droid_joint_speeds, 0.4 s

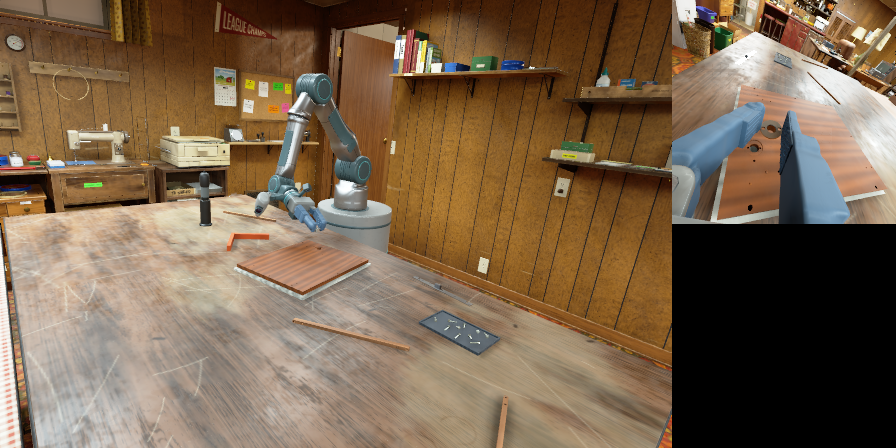R joints -7 35 128 97 67 10, 467 285 857, 11 94 -34, 99 -7 12, 25. Torso joints 54. Base. Camera 1208 1194 1213, -65 -71 -28, -75 66 7

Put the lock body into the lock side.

[-0.06, 0.19, -0.03, 0.12, 0.00, -0.01, 0.79, 0.000, 0.000, 0.000, 0.000]
